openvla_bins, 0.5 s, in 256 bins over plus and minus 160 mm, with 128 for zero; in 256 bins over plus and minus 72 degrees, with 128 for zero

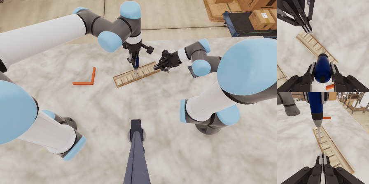R 116 -154 868, -79 28 55, -3 -91 42, 2. L -16 -179 766, 4 42 91, -35 86 -38, 36. Camera 841, 0 -41 -91

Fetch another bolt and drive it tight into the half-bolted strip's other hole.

119 129 126 129 126 127 0 128 128 128 128 128 128 79
